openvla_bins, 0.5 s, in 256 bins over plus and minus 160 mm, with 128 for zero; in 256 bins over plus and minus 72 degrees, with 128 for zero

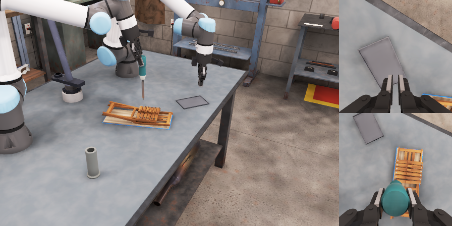R -127 -236 1370, 29 83 49, -1 51 -86, 34. L 154 -156 1527, -5 86 50, 3 51 -86, 8. Camera 772, 3 -86 -51

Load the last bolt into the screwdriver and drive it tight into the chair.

126 146 140 128 128 129 0 128 132 132 128 128 128 27
